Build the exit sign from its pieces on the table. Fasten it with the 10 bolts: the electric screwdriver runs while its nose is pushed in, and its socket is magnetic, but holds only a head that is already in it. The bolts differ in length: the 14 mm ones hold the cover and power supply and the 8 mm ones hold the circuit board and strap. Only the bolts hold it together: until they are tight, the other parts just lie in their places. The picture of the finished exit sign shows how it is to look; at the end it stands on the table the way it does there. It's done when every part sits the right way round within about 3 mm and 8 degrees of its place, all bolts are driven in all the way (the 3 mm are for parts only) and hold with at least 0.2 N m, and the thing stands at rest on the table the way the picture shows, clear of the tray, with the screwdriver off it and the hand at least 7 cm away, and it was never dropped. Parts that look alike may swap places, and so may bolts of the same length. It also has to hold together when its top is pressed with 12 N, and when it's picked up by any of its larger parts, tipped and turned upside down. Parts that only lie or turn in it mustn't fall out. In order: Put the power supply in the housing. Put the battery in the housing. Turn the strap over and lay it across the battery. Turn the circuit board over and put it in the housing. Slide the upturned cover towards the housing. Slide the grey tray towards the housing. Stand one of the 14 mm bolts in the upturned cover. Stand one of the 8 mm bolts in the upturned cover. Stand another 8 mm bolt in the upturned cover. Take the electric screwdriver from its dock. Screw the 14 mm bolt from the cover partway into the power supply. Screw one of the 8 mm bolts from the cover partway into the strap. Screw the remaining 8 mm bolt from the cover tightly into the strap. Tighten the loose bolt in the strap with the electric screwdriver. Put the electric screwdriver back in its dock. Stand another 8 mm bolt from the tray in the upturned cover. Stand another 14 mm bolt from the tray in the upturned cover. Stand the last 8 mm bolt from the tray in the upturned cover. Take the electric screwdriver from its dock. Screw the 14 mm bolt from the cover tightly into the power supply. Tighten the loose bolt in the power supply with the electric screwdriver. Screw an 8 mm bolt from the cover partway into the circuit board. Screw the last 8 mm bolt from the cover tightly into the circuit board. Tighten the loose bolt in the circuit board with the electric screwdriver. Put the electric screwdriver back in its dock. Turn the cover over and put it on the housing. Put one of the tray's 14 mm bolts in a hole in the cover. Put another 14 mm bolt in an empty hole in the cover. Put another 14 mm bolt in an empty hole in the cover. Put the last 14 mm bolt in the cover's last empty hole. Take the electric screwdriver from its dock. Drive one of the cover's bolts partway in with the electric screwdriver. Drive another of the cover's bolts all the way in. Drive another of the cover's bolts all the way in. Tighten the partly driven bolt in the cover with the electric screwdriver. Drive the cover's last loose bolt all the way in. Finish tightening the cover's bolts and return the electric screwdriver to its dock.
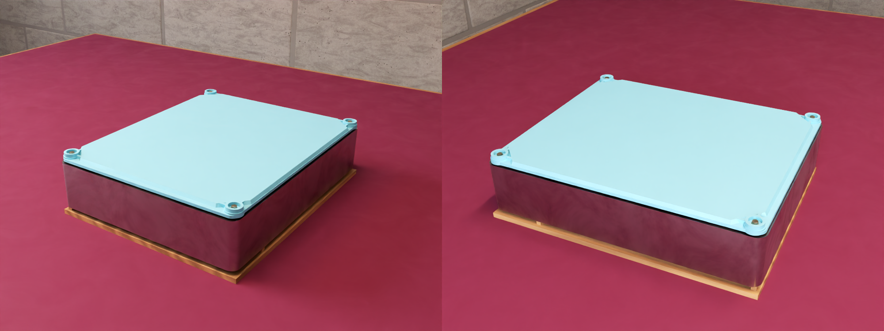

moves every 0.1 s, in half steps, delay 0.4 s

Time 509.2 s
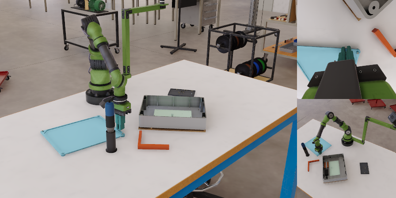C523 R472696625500600499576500436006e438587673

R486404477500510500500
R473416463500522500500
R457442442500536500500
R447470424500544500500
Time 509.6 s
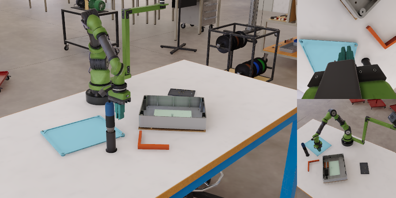C523 R472679624500600500576500435006e438580683

R441492417500548500500
R435500419500550502500
R429504426500550502500
R426506429500548500500
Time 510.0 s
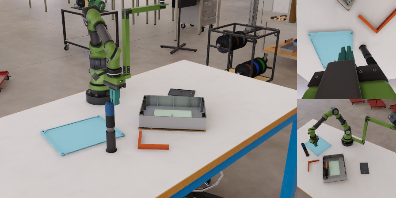C523 R465663615500600499562499421006e436581681

R420502433500548500500
R415498436498548500500e494542456
R411502439498546500500
R415512444498544500500
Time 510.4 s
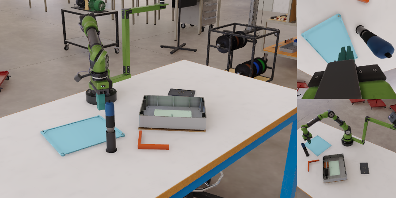C523 R450663598499600500529500404006e434589670

R420538451500540500500
R438564455500532500500
R463586466498518500500
R485596479499506502500
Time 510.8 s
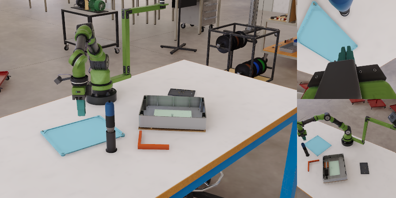C523 R432663584500600500494500400006e431600660

R494592485
R497580486
R498560492
R499540496
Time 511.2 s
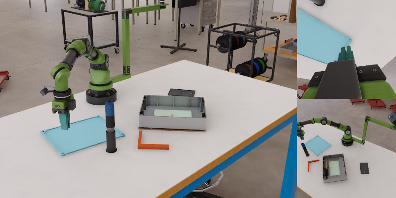C523 R421678576500600500474500403006e427613652

R500520498
hold
hold
hold
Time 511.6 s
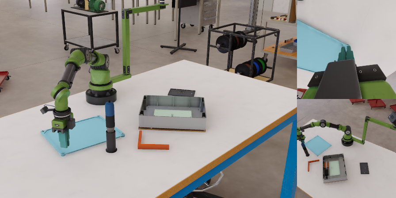C523 R420694574499600501475500403006e427620649

R500500500
hold
hold
hold
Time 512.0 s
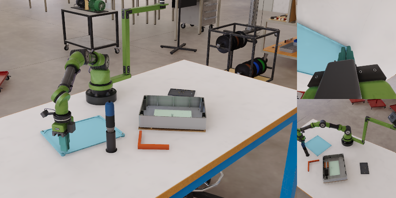C523 R420695574499600500475500403006e427620649

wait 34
R500502500
R496504501
R496508499
R498508499
hold
R500502500
hold
hold
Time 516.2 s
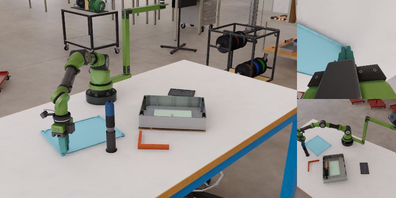C523 R419697574499600500475500403006e426621649

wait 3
R500502500
R498504500
hold
R500504500
R500506500
hold
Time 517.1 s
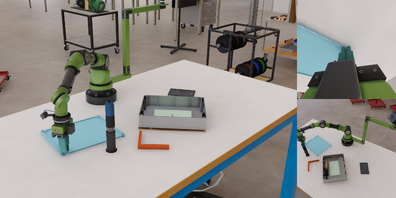C523 R419697574499600500475500403006e426622649

R500504500
hold
R502504500
R502506500
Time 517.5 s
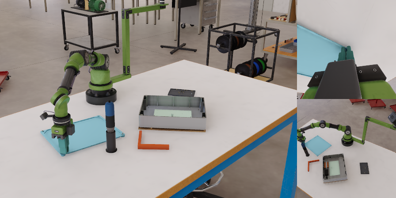C523 R419698574499600500475500403006e426622648

R500506500
hold
R500504498
hold
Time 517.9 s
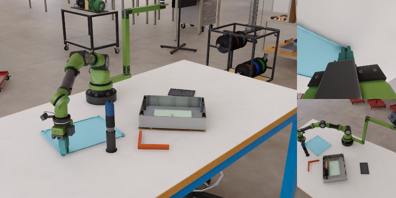C523 R419699574499600500475500403006e426622648

R500500500
hold
hold
hold
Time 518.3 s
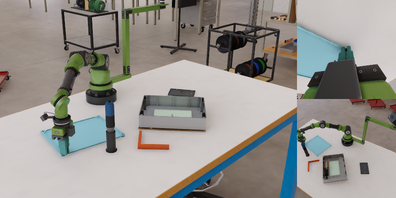C523 R419699574499600500474500403006e426623648

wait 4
R500498500
hold
R500498500
hold
hold
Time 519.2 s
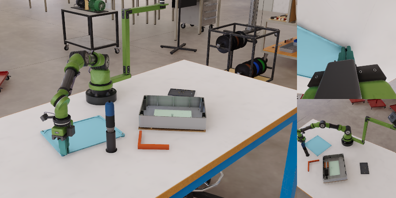C523 R419699574499600500475500403006e426622648

hold
hold
R500500500500502498507
hold
R500500500500500500500
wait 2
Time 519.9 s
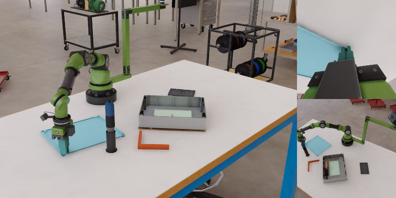C523 R419699574499600500474500403006e426622648

hold
hold
hold
hold
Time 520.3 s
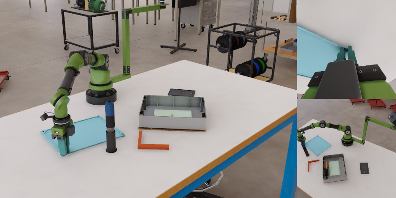C523 R419699574499600500474500403013e426622648

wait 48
R500496500
R500486500
R502474501500500500540
R509456504499500496540
R521442509498500492540
R541436517497502486540e508440527
R559432523493504481540e519430535
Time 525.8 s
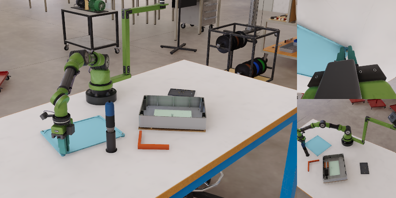C523 R419696574500600500474500403013e426621649

R567424523492504477540
R569420521494504475530
R570418518494504477500
R571418520494504477500e519450539
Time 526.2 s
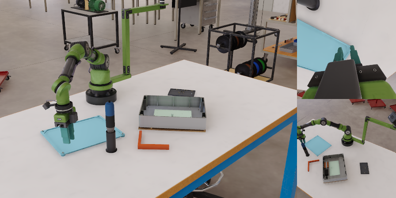C523 R428683577509600497473499404040e428609654

R569418523492502477500
R565422523492502477500
R558430521495504479500
R552440518495502481500
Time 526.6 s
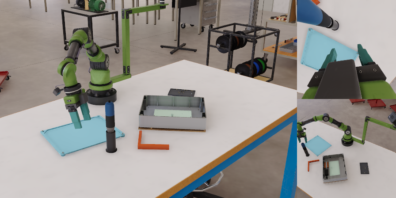C523 R443665581526596491470499405070e431596663

R538456513497500486500
R523472509498502492500
R511486504
R504496501500500498500
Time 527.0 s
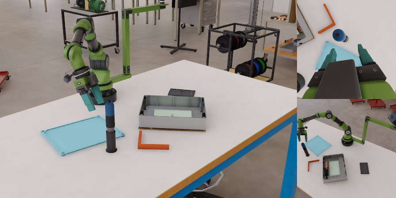C523 R456650586541590485468499405070e432588671

hold
hold
hold
hold
